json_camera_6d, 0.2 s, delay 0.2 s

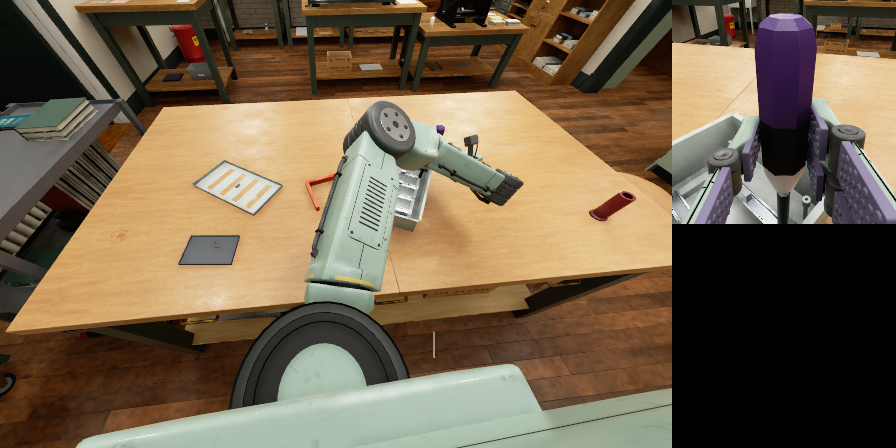R 310 -241 712, -34 -62 70, 94 -28 21, 30. Base. Head -8 54. Camera 1334, 0 -59 -81
{"arm": {"position": [0.310, -0.241, 0.712], "rotation": [-0.064, -0.732, -0.678, 0.939, -0.275, 0.209], "gripper": 0.030}, "base": [0.000, 0.000, 0.000], "head": [-0.138, 0.942]}

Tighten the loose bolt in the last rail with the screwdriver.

{"arm": {"position": [0.310, -0.239, 0.715], "rotation": [-0.068, -0.736, -0.674, 0.939, -0.275, 0.205], "gripper": 0.000}, "base": [0.000, 0.000, 0.000], "head": [-0.138, 0.941]}
